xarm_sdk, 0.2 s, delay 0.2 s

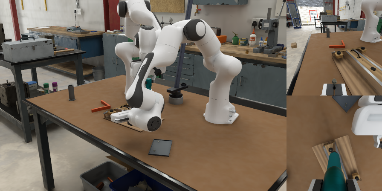R 414 136 267, 1 3 -100, 97 -26 0, 34. L 571 120 134, -26 -96 -15, -97 26 0, 2. Camera 1456 1135 686, -67 -67 -33, -70 71 -1
right.set_servo_cartesian([413.6, 136.4, 267.4, 180.0, -1.8, 75.2])
right.set_gripper_position(363)
left.set_servo_cartesian([570.8, 119.7, 133.8, -179.4, -81.5, -105.6])
left.set_gripper_position(20)

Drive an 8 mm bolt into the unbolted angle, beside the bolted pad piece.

right.set_servo_cartesian([413.1, 137.3, 266.3, 179.9, -1.8, 75.2])
right.set_gripper_position(2)
left.set_servo_cartesian([570.8, 119.7, 133.9, -179.3, -81.5, -105.7])
left.set_gripper_position(0)
